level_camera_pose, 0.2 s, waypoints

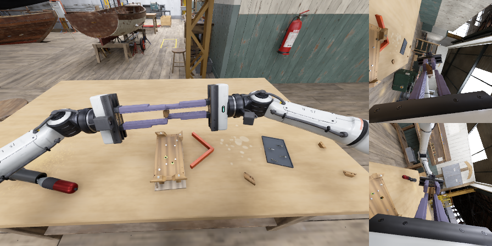R -45 238 302, -100 6 -6, -8 -91 40, 16. L -60 227 277, 100 -6 6, -8 -92 39, 28. Base. Camera 1250, 0 68 73, 100 0 0
R489559326400506494492409540016 L485557319600494506492408539028 B500500500

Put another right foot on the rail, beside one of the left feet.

R489559325400506494492409540011 L485557319600494507492408539010
